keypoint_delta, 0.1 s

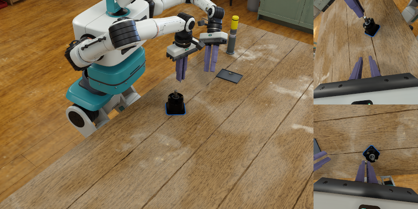R 97 826 1169, -1 100 6, -79 2 -61, 8. L 238 871 1293, -12 77 -63, -69 39 61, 24. Base. Camera 982, 0 64 77, 100 0 0

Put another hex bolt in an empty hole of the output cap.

R489505506491500494513500495 L523492513532531551519527530 B500500500
